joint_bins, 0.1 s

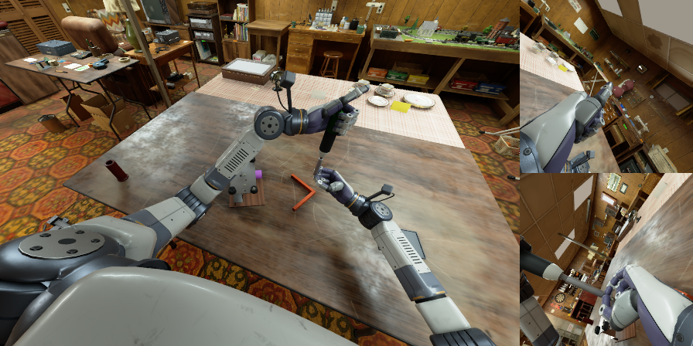R joints 26 25 -41 82 139 -40 -1, 544 10 188, -29 93 21, 95 31 -7, 0, tips 18 41 106, 19 55 108, 7 45 62, -10 43 56, -22 42 51. L joints 39 17 -28 110 71 -47 65, 534 -64 414, -22 -97 -5, -97 22 -4, 0, tips 65 -95 79, 22 -35 62, 5 -31 62, -11 -29 61, -28 -40 72. Torso joints 704. Base. Head 22 49. Camera 123 29 652, 60 24 -76, 37 -93 0

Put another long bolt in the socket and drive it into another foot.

121 128 130 137 125 143 127 0 128 128 128 128 128 128 128 128 128 128 128 128 128 128 128 126 126 128 132 114 128 137 0 128 128 128 128 128 128 128 128 128 128 128 128 128 128 128 128 128 128 128 128 128
